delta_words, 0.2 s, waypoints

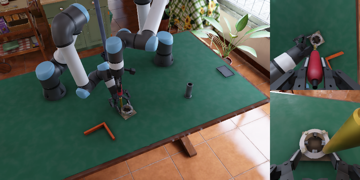R -109 1042 899, 40 75 -52, -80 1 -60, 75. L -121 846 878, 0 100 0, 13 0 -99, 29. Camera 1825, -3 71 71, 100 4 0

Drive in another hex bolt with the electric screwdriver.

R left 1 down 12 away 1 tipaway 1 tipleft 1 close 4 L up 1 tipaway 0 close 14
